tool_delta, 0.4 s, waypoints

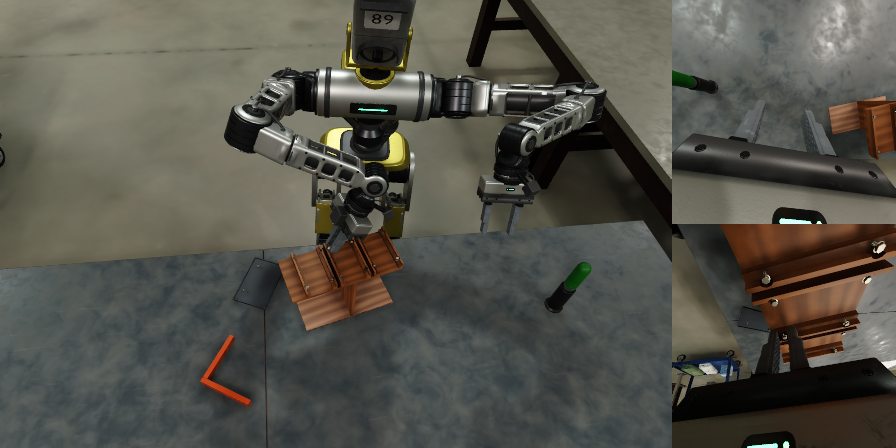R 19 906 655, -41 89 -21, 38 -4 -93, 13. L 394 818 644, -2 91 -42, -100 0 4, 50. Base. Camera 1880, 2 78 62, 100 -3 0

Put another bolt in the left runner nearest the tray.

R474496478497504505500 L500500500 B500500500
